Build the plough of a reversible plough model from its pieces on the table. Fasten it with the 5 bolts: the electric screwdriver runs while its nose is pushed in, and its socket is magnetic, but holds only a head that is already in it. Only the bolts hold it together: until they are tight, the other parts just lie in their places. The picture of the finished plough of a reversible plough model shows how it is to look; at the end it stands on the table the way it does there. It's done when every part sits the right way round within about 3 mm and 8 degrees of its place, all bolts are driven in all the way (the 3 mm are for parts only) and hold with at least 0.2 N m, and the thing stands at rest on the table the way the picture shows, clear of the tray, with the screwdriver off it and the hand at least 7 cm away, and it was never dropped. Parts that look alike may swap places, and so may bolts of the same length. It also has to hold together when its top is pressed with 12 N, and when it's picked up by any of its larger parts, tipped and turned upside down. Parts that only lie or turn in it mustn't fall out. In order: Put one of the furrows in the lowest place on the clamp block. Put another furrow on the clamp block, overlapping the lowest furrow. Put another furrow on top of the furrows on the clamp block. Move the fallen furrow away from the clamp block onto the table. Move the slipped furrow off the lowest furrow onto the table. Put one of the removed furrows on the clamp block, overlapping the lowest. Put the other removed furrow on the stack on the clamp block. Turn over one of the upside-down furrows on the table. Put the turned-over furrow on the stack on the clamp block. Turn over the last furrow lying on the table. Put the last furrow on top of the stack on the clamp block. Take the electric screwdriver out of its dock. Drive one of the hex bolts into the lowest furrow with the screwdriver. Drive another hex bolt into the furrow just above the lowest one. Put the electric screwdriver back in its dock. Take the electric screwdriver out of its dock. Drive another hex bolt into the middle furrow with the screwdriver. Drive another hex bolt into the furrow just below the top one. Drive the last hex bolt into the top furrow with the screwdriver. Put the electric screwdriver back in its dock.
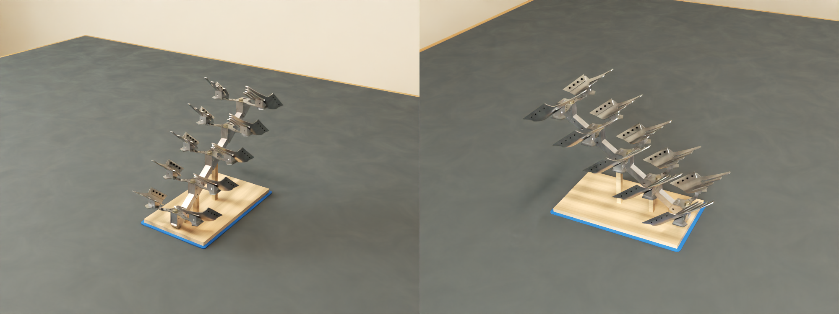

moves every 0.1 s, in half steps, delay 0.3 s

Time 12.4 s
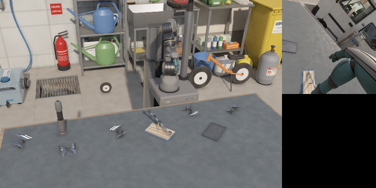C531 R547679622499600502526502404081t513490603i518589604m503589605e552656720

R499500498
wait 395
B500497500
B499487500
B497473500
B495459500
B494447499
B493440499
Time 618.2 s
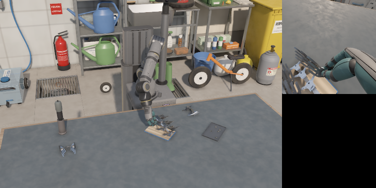C531 R523749586548586520475534409000t513533605i518544606m504544605e525661667

R500500500496500493500
R498500501496500493500t501509497
R498500501495500491500
R498502501496500493500
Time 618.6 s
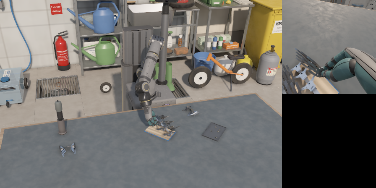C531 R524749586550585518476533409000t513533605i518544606m504544605e524661668

hold
hold
R500500500499500498500
hold
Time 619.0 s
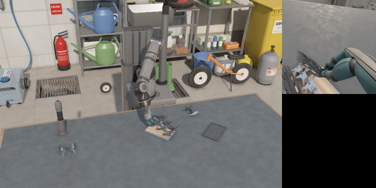C531 R523749586554583516478532408000t513533605i518544606m504544605e523660668

hold
hold
hold
hold
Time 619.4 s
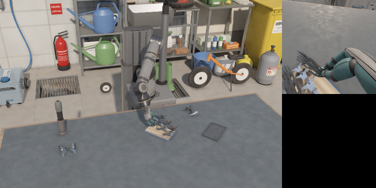C531 R523749586554582516478532408000t513533605i518544606m504544605e522660667

hold
hold
hold
hold
hold
Rm500496498
Rt502509497
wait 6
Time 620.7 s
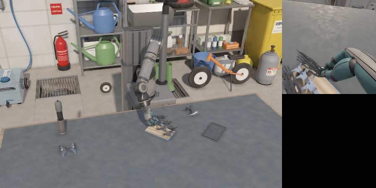C531 R523749586554582516478532408000t513533605i518544606m504544605e522660667

hold
hold
hold
hold
hold
hold
hold
Rt501509497
hold
hold
hold
hold
hold
hold
hold
hold
hold
hold
hold
hold
hold
hold
hold
hold
hold
hold
hold
hold
hold
hold
hold
hold
hold
hold
hold
hold
hold
Rt500509497
hold
hold
Rt501509497
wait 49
Rt502509497
hold
hold
Rt501509497
hold
hold
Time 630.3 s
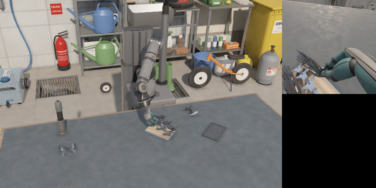C531 R523749586554582516478532408000t513533605i518544606m503544605e522660667

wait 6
Rt501506498i500496499m500497499
Rt500502500i500499500m500499500
Rt500499500i500501500m500501500
Rt500499500m500501500
Rt500498500i500502500m500502500
Rt500498499i500505500m500503499
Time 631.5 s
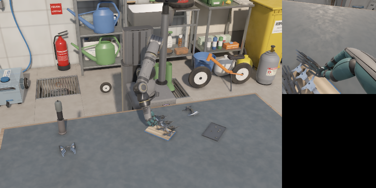C531 R523749586554582516478532408000t513532605i518545606m503544606e522660667

Rt500494499i500511499m500507499
Rt500492500i500514499m500508500
Rt500495500i500512499
Rt500499500i500504499
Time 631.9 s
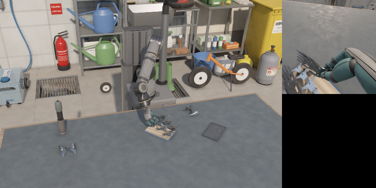C531 R524749586554582516478532408004t513530605i518545606m503547605e522660667

Ri500499500
Ri500497500
hold
hold
hold
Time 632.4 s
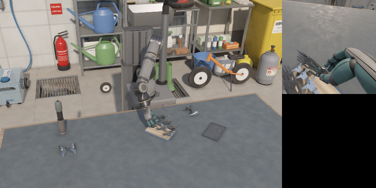C531 R523749586554582516478532408018t513525604i518555605m503554605e522660667

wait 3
R498498499
R493492498
R489484497
R479472493
R475464492
R475464492
R479470493
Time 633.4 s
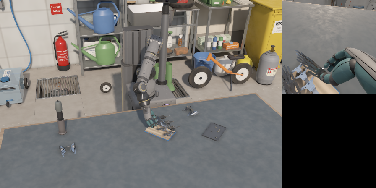C531 R523748586555582516478532408017t513525604i518554605m503554605e522660668

R486482495
hold
hold
hold
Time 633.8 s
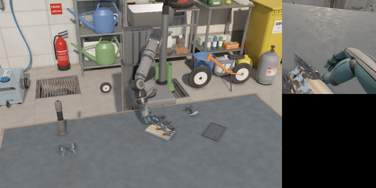C531 R519743585554582516478532408017t513525604i518554605m503554605e521659669

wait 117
Rt500497501i500505501m500501500
Rt499482502i500522500m500513501
Rt499462497i500538495m500533498
Rt499454488i500543488m500545491
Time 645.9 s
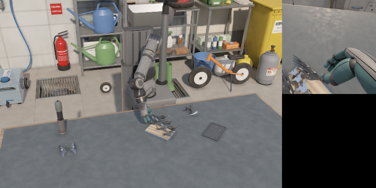C531 R518741584554582516478532408017t513525604i518554605m503554605e520659669

Rt500462484i500535485m500542485
Rt499478486i500521488
Rt501490492m500512492
Rt501496496i500503497
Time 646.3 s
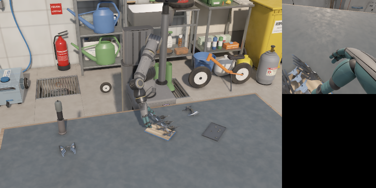C531 R518741584554582516478532408081t512484601i518596599m503592602e520659669

hold
hold
R500494500
R498484501
R498464501
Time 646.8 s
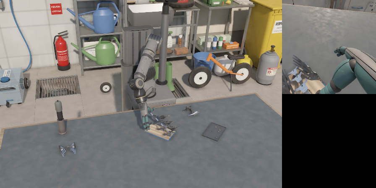C531 R518741584554582516478532408081t513469589i518610590m503610591e520659669

R499440498
R502416499
R507398502499498502500
R520396511499494502500
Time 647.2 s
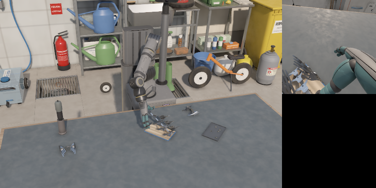C531 R518738584554582516478532408081t513469589i518610590m503610591e520659670

R536408519496490507500
R560432529494484510500
R582458540489480513500
R600478547486474516500
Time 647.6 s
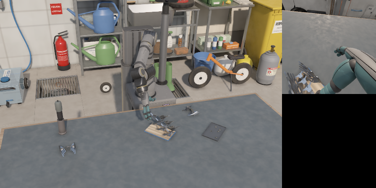C531 R520723585553583516479531407081t513469589i518610590m503610591e514656677

R612490552484470519500
R619496554485468521500t500502501i500499501m500499500e475504523
R621498554485468521500t500505504i500496503m500498501
R623498553485468521500t500512508i500492505m500495502
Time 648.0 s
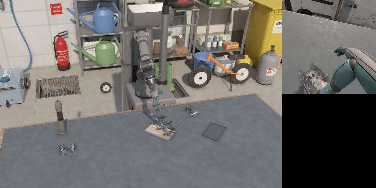C531 R532717591545588516487524404081t513469589i518610590m503610591e502656686

R620496552485468521500t500521512i499485508m500491504
R621496554485468521500t501522511i499485507m500491504
R619498556485468521500t501526509i499483506m500491504
R620498558487470520500t501515505i500491503
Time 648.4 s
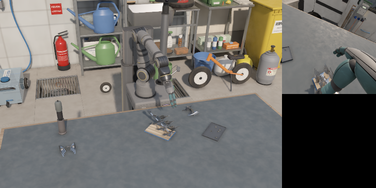C531 R551717600531594515502515401081t513476594i518604594m503607592e499656689

R620498558486470518500t501519503i500489503m500493503
R620498558486468518500t500509501i500495502m500495503
R618500559484468519500t499474492i501511499m500501504
R611500554486470518500t499473493
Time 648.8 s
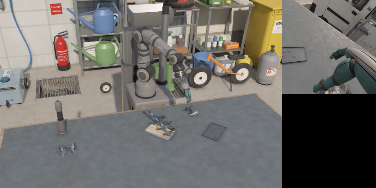C531 R570716608518598512517509402077t514502606i517587601m503597597e503656689

R599500551486474518500i501510498
R580500540489478513500
R560500529493484510500
R538500517495488505500
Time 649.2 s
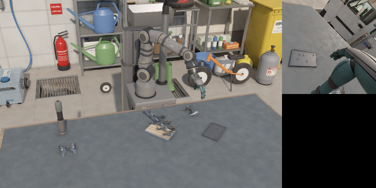C531 R587716617505600506533504406081t513487601i518595601m503597601e511655687

R519500509t500499500
hold
hold
hold
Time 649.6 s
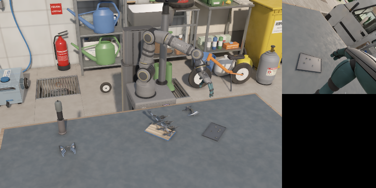C531 R597716622499600502541502409081t513483600i518596600m503597601e517656685

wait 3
B496499500
B484497500
B467494500
B454492500
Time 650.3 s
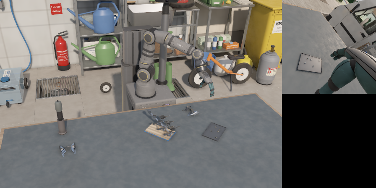C531 R597716622499600501542502409081t513482600i518596600m503597601e517656685

B450491500
B455492500
B467494500
B483497500
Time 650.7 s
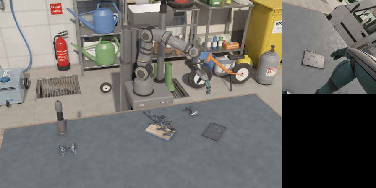C531 R593716632499600501542502409081t513482600i518596600m503597601e512656696

hold
hold
hold
hold
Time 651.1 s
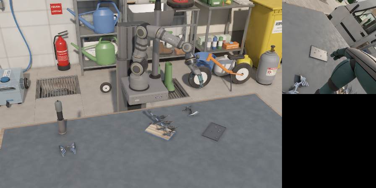C531 R586716646499600501542501409081t513482600i518596600m503597601e506656708

hold
hold
hold
hold
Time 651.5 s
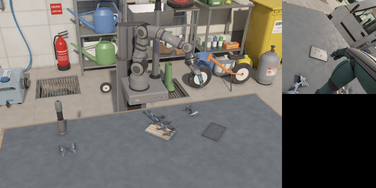C531 R586716646499600501542501409081t513482600i518596600m503597601e506656708

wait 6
R499502498
R499510498
R499526498
R500550500
R498572501
R499586498
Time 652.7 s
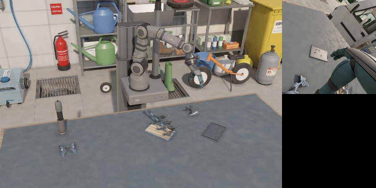C531 R586717645499600501542502409081t513482600i518596600m503597601e506656708

R499594498
R499596498
R498598501
R498598501
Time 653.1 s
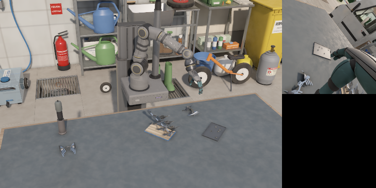C531 R587728645499600501542502409081t513482600i518596600m503597601e508656708

R498592501
R499574498
R498552499
R498530499
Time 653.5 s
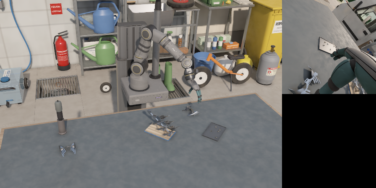C531 R587744645499600501542502409081t513482600i518596600m503597601e514657705

hold
hold
R499500498
hold
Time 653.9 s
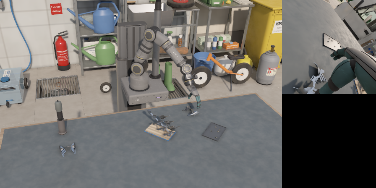C531 R587752645499600501542502409081t513482600i518596600m503597601e519659704

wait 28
R500504500
R498512501
R498526501
R496540501500498500500
R497546503
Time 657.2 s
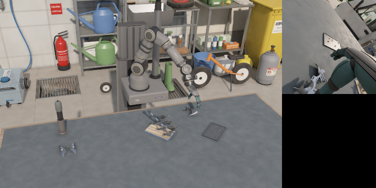C531 R587752645499600501542502409081t513482600i518596600m503597601e519659703

R499548502
R499542502
R500538500
R500530500
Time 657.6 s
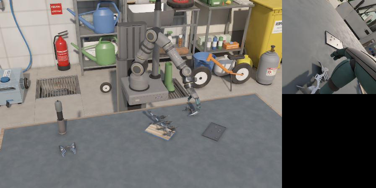C531 R587758646499600501542502409081t513482600i518596600m503597601e522660703

R499522498
hold
R498506499
hold
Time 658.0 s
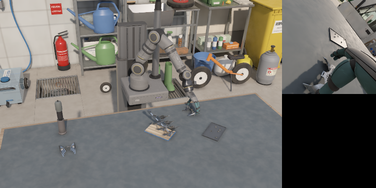C531 R587764646499600501543502410081t513482600i518596600m503597601e527662703

hold
hold
hold
hold
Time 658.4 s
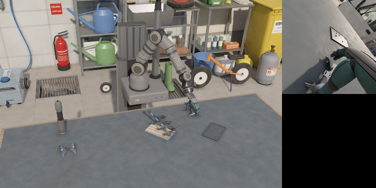C531 R587766646499600501543501410081t513482600i518596600m503597601e528663703

Rt500504502i500498501m500498501
Rt500507503i500493504m500492504
Rt500507503i500491505m500490504
Ri500495503m500495503
Ri500495502m500496501
Rt500502501
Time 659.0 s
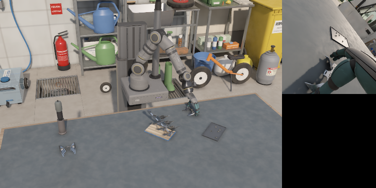C531 R586766646499600501543501410081t513486602i518592603m503592604e528663703

Rt500502501
Rt500503501
Rt500501500i500499500m500499500
Rt500502501i500498501
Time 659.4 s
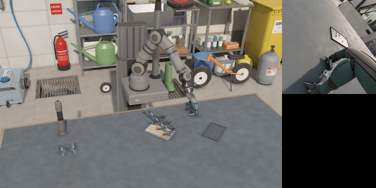C531 R586766646499600501543501410081t513490603i518586605m503587605e528663703

Ri500501500
hold
hold
hold
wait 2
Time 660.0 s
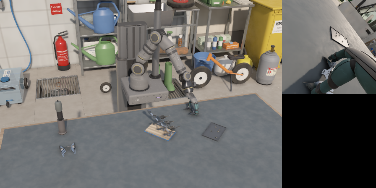C531 R586766646499600501543502410081t513492604i518586605m503586605e528663703

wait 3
R499500498500506500500
R499500498500512500500
R499500498500524500500
R499498498500534500500t499501500
R499498498500542500500t500501500
R499498498500548500500
R499500498500550500500
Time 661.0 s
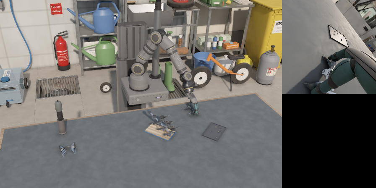C531 R586766646499600501536501407081t513492604i518586605m503586605e529663703

R498500501500552500500
R498500501500550500500
R498500499500548500500t500501501
R498498499500540500500
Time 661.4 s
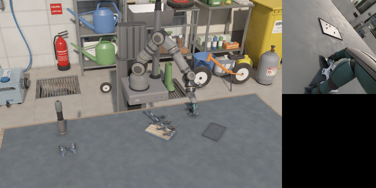C531 R586766646500600501511502401081t512493604i518586605m503586605e532665703

R498498499500530500500
R500498500500518500500
hold
Rt501501501
